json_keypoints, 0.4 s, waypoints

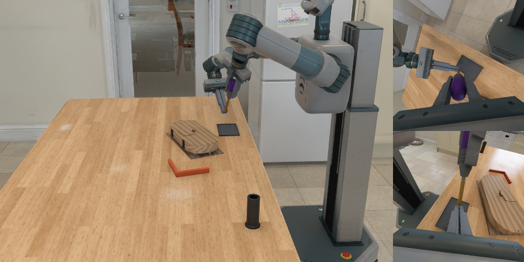R 445 -139 853, -18 72 -67, 97 25 1, 2. L 424 -64 963, 13 -48 -87, -57 68 -46, 34. Base. Camera 646 1947 1562, -3 -93 -36, -100 4 -1
{"right": {"points": [467.3, -225.2, 933.5, 434.6, -141.9, 852.8, 455.7, -136.3, 853.0]}, "left": {"points": [408.2, -6.1, 1067.1, 408.2, -45.8, 950.6, 439.3, -82.6, 975.9]}, "base": [0.0, 0.0, 0.000]}

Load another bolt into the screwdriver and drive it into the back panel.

{"right": {"points": [467.7, -225.5, 934.0, 434.4, -142.2, 853.5, 456.7, -136.3, 853.6]}, "left": {"points": [408.0, -8.7, 1068.6, 410.9, -51.5, 954.3, 436.2, -81.6, 974.9]}, "base": [-0.2, -0.1, 0.000]}
